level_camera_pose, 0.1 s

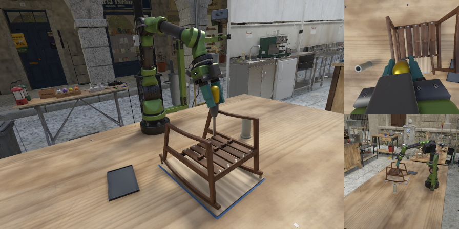R 130 177 567, 24 93 -29, -78 1 -63, 39. Camera 416, -3 35 94, 100 9 0
R533544392524593471422501437039

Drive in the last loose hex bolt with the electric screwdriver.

R532545392523593471422500437029
